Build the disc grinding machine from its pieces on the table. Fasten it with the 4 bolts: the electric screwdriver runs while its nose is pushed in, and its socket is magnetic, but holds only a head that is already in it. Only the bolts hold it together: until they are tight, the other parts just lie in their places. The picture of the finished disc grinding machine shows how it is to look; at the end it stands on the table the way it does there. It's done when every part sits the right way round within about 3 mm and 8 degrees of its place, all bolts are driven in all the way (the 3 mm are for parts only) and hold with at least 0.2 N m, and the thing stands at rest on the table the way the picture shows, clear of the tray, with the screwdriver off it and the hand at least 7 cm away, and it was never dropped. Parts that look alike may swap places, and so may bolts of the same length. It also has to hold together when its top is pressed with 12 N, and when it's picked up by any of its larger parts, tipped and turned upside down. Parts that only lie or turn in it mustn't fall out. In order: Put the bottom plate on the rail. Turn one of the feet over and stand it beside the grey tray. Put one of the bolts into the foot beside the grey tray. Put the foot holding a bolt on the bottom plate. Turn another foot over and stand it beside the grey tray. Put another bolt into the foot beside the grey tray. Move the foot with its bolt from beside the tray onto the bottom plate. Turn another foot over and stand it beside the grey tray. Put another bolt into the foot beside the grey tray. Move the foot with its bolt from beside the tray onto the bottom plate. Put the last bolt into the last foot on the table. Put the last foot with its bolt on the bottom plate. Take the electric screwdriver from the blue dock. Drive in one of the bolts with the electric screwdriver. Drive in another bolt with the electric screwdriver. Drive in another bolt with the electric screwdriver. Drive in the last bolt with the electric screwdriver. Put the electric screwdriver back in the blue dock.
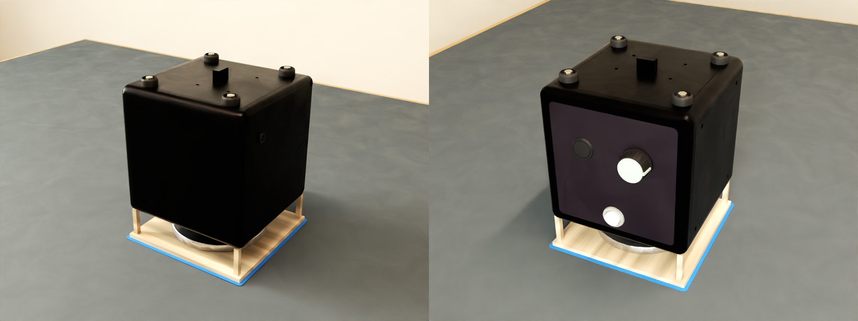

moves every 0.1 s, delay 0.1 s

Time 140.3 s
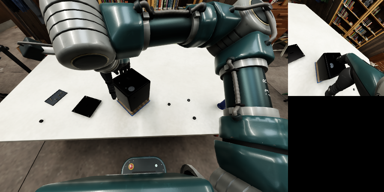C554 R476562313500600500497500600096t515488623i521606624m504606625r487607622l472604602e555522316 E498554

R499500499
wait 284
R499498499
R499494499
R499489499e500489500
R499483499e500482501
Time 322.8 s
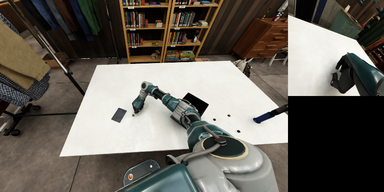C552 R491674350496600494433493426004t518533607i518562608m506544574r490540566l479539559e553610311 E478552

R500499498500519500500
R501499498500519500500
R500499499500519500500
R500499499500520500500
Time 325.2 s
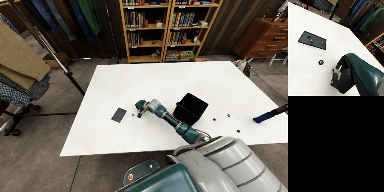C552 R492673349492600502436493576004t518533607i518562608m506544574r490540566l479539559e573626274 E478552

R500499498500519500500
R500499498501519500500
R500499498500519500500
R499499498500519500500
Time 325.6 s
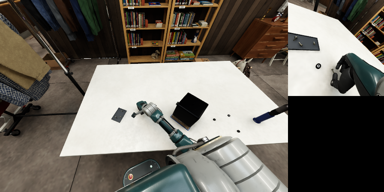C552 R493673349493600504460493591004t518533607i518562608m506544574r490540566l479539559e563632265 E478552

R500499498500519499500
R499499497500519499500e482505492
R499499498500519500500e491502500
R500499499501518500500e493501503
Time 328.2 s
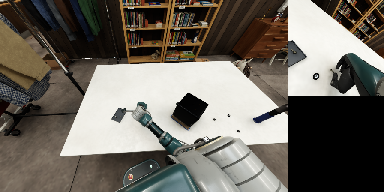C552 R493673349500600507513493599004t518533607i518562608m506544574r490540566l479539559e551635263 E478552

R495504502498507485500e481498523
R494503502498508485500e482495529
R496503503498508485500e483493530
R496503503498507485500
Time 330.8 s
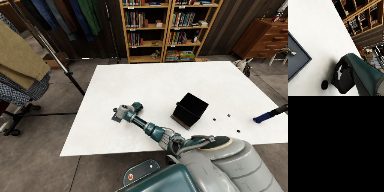C552 R491678351539592498528490595000t517536605i519555607m507544571r490540563l479539556e535632281 E478552

R500489498m500500497r500500497l500500498
R500477498m500500497r500500497l500500498
R500479499m500500497l500500498
Rt500504498m500500497r500501497l500501498
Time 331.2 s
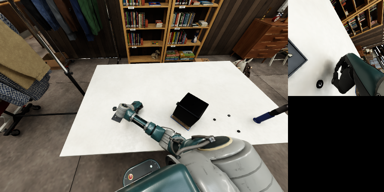C552 R491672351538592498528490595000t518537606i519553607m507544567r490540559l479540554e535632281 E478552

Rm500500497
Rm500501498l500501499
Rm500501498r499501499l500501499
hold
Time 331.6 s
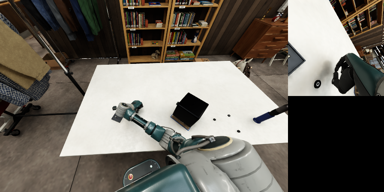C552 R491671351539592498528490595000t517537605i519553607m507545563r490541557l478541551e535632281 E478552

Rr500501499
Rr500502499
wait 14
Ri500497499
hold
hold
Rt501504498
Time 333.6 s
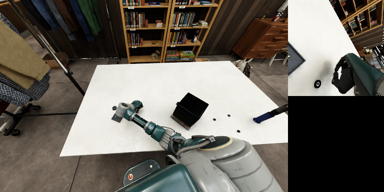C552 R491671351539592498528490595000t517537605i519553607m507545562r490543556l478542551e535632282 E478552

R499498499500499501500t501504499
R499495498501494503500t501503499m500500501r500500501
R500492497501490506500m500500502r500499502l500500501
R500489496501486508500t501502499i501498499m500500503l501499502
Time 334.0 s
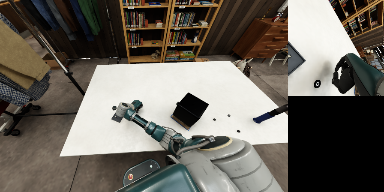C552 R491670351537593500525490596000t517537606i519553608m507545563r490543556l478542551e537632281 E478552

R500487496501485509500i500498499m500499503r500499502
R499487496501484510500m500499503r500499502l501499502
R499488496500483511500t500501499r500499502e533496498
R499488496500483510500m500500502l500500502
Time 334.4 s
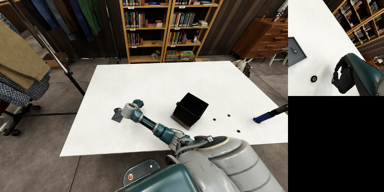C552 R491666350526596506508491599000t518537606i519553608m507544566r490542558l479541553e548632278 E478552

R499488497499484510500r500500501
R498489496498484510500t500502500r500500501
R498489497498483510500m500500501
R498490496497483510500r500500501
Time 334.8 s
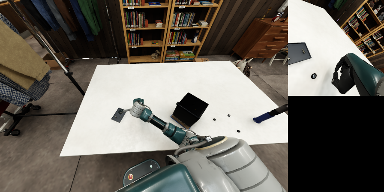C552 R489661349507599510482492598000t517537606i519553608m507544568r490541560l479540555e561630278 E478552

R498490497497484510500i500499499
R497492496496484510500
R496493496495484510500
R495495495495483509500
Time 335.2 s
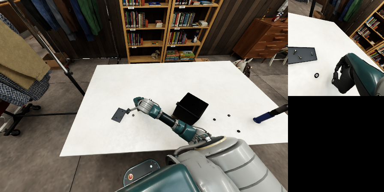C552 R488657348491599505460492591000t517537606i519554608m507544568r490541561l479540555e572625280 E478552

R494498495495483508500m500500501
R493501495494483508500
R493503495493484508500
R493506496493484508500
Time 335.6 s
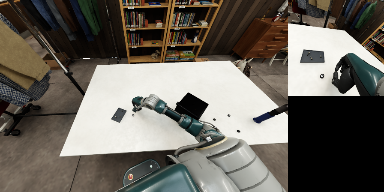C552 R485656345479598493440493579000t517537606i519554608m507543569r490541561l479540555e579619285 E478552

R494507497492483507500
R496509498492483507500
R496510498492484506500l500499501
R496511499491484506500
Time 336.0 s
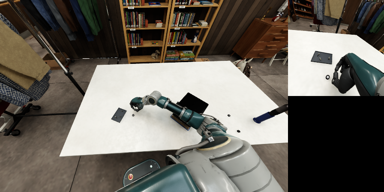C552 R482659344473593477423493563000t517537606i519554608m507544569r490541561l479540555e581614291 E478552

R496512499491483505500
R496512500491483505500i500498500
R496513499491484504500
R497513499490484504500
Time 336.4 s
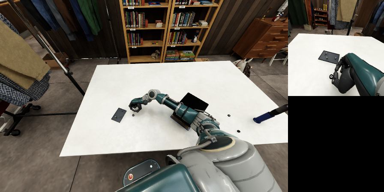C552 R481664343474587459410494544000t517537606i519554608m507544569r490541561l478539556e573614297 E478552

R497513499490483503500
R496512500491484502500
R495511500492486501500
R497509499494489501500
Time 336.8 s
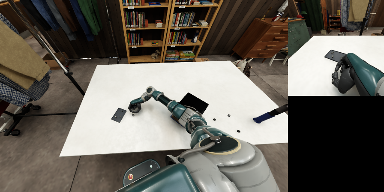C552 R480670343481579441403494522000t517537606i519554608m507544569r490541561l478539556e559615304 E478552

R498505499496492500500
R500502499498496500500
R500500499
hold
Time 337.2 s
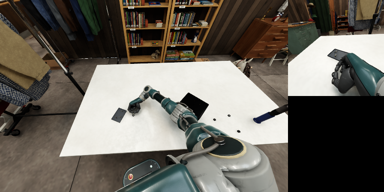C552 R480672342488574434401494511000t517537606i519554608m507544569r490541561l478539556e550613309 E478552

hold
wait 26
Rt500501499i501498498
hold
hold
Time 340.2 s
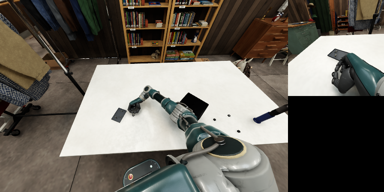C552 R480672342488574434401494511000t517537606i519554608m507544569r490541561l478539556e550613309 E478552

Ri500499499
R498501498
R497503498i500499500
R497503498
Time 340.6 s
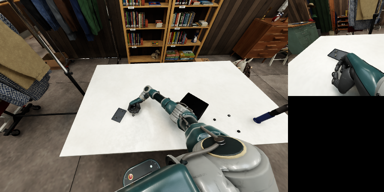C552 R480672342488574434401494511000t517537606i519553608m507544569r490541561l478539556e550613309 E478552

R499502499
R500502499t500502499
R500501500i500498499
R500500500
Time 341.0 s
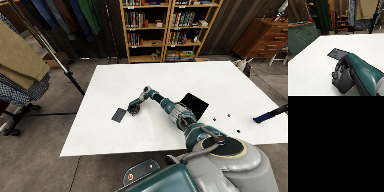C552 R479674342488574434401494511000t517537606i519553608m507544569r490541561l478539556e548614309 E478552

R500500500
R500500501
R500500500503500499500
R500499498508501499500
